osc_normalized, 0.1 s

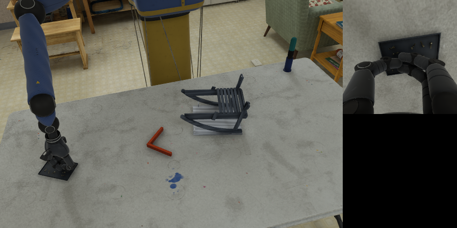R 809 -680 14, 1 -8 -100, -65 -76 5, 0, tips 0 -6 157, 15 6 160, -15 4 159. Base. Camera 1738 -322 1038, -74 12 -66, 22 97 -7

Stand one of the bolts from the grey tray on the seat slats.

[-0.001, 0.005, 0.002, 0.000, 0.000, 0.000, 1.00, 0.000, 0.000, 0.000, 0.000, 0.000, 0.000, 0.000, 0.000, 0.000, 0.000, 0.000, 0.000]
